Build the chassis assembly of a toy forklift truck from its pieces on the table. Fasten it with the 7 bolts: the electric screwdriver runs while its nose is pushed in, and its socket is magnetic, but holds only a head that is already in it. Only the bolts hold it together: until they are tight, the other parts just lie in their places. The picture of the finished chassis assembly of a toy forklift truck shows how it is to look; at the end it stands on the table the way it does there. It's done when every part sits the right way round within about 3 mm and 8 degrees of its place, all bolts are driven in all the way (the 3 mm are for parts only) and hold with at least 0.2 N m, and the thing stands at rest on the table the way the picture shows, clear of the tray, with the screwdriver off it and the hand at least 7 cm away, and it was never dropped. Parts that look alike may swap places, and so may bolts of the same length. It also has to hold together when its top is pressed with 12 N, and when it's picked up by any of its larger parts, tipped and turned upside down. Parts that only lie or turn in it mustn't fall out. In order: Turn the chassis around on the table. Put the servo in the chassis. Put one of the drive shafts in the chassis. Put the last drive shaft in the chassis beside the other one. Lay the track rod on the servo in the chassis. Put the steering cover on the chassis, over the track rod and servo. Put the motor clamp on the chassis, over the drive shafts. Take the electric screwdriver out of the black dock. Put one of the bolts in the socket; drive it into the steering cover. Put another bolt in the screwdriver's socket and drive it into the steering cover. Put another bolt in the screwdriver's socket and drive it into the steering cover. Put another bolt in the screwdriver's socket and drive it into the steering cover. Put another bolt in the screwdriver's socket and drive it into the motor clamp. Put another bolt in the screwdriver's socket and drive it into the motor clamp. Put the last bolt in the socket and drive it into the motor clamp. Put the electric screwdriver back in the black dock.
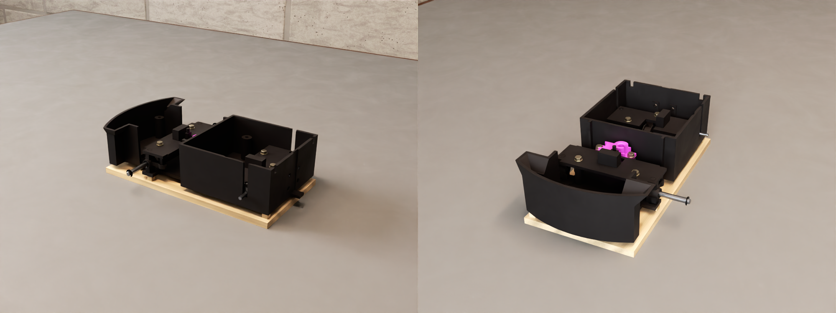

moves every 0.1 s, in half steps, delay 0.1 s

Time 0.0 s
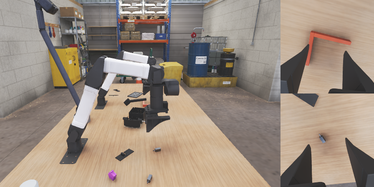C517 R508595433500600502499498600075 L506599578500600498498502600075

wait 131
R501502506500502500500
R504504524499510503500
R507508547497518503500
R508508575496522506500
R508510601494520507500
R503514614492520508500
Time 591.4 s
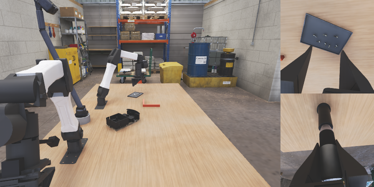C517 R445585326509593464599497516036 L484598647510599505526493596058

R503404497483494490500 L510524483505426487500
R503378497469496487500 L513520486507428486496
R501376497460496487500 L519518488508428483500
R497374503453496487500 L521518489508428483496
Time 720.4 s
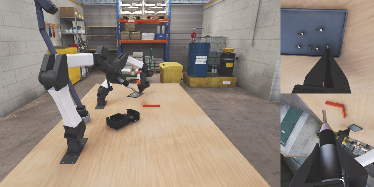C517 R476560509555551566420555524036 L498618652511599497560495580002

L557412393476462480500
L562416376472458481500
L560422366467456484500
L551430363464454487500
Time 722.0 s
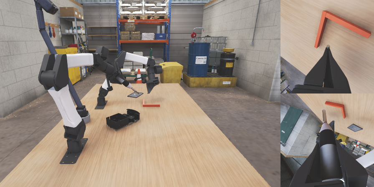C517 R476560509555551566420555524036 L516598581523586454496548588002

L494436353453462527500
L488438355452462531500
L487438356451464534500
L482438355451464538500
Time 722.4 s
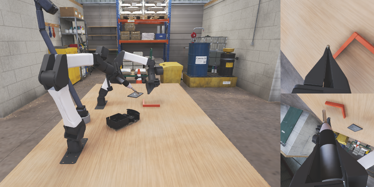C517 R476560509555551566420555524036 L514593561518579441475561575002

L477436358451466543500
L476436360454470546500
L472440366458474548500
L462448379463480546500
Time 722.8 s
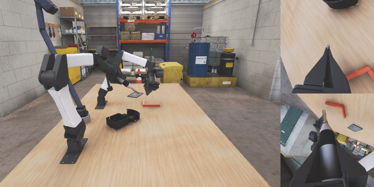C517 R476560509555551566420555524036 L510588539509569428450565557002

L451458395469484544500
L449460420477490534500
L456456443483492520500
L470452465
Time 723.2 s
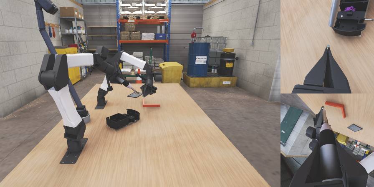C517 R476560509555551566420555524036 L503587527499563422435558549002

L478454479488496498500
hold
hold
hold
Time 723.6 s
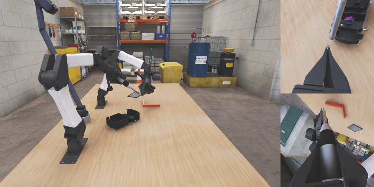C517 R476560509555551566420555524036 L500583525499561421432558546002

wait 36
L492482492496500495500
L486488493
L479494492498500496500
L476492490500500496500
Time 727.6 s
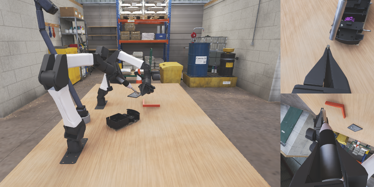C517 R476560508555551566420555524036 L500584524499561421432557545002

L480488489
hold
hold
L496488495
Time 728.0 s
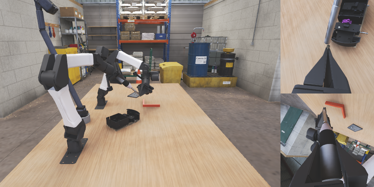C517 R476560508555551566420555524036 L497584524498561421432557545002

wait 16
R515424511525504483500 L496488495498500494500
R515428511524502485500 L496484495493502499500
R515430511 L495482493491502499500
R514430512 L494478492489502500500
R512432512522502486500 L493474490487504501500
R514438512521502487500 L491472489486504502500
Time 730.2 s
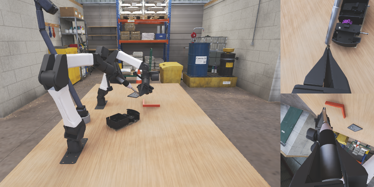C517 R476560508555551566420555524036 L497584523498560420432557545002

R515444511519504488500 L488470488486504502500
R515448509 L486470488486504504500
R516444513521504487500 L486470488488504503500
R517434519524502485500
R516426523528502484500 L486472488
R515422526530500483500 L486474487
R515420526533504486500
R519420524538510488500
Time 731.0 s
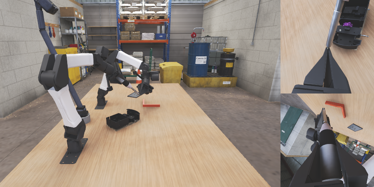C517 R476560508555551566420555524036 L497582523497557418431558543002

R521420524543518493500
R523420523549524499500
R523420523556530504500
R523418523561534507500
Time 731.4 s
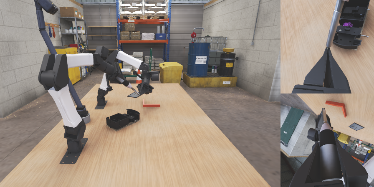C517 R476560509556550566420553528036 L497582523497557418431558543002

R524422520563538510500
R523426518561540511500
R524426516562542513500
R523428514562542513500
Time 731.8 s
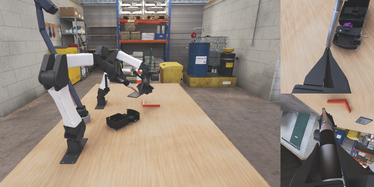C517 R477559509561547563421539547036 L497582523497557418431559543002

R523428514564542512500
R523428514564542512500
R519436509560544514500
R516448502555544516500
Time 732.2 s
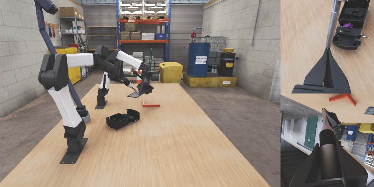C517 R477559508566545560426525562036 L497582522497557418431559543002

R515452500553544517500
R515454500553544517500
R515454500553544517500
R515454500553544517500
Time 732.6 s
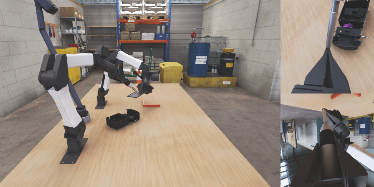C517 R478559508571544555437506577036 L497582522497556418432559543001

R515454500553544517500
R514454498553544517500
R514454498553542517500
R514456498552542515500
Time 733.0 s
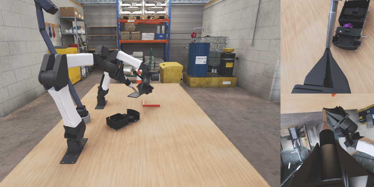C517 R478559508575543550451487586036 L497582522497556418432559543001

R513456501549538514500
R513456501545534509500
R514456503539528505500
hold
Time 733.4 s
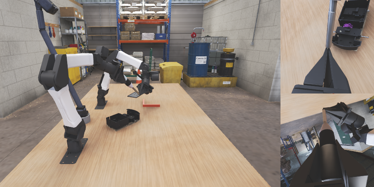C517 R478559507578544545463473589036 L497582522497557418432559543002

hold
hold
hold
hold
